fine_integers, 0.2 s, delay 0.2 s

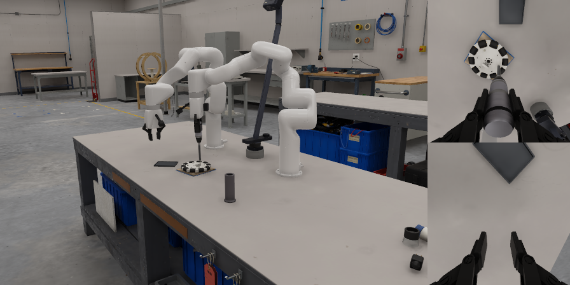R 460 -321 890, 0 0 -100, 100 2 0, 40. L 357 -11 975, -2 0 -100, -67 -74 1, 34. Camera 1299 1582 1344, -53 -82 -24, -84 55 -2
46010,-32123,88997,21933,22462,34,3976,35738,-1114,97530,29259,-11274,-351,3366

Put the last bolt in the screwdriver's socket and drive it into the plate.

46014,-32120,89000,21939,22482,32,3976,35727,-1102,96718,29330,-11296,-331,48
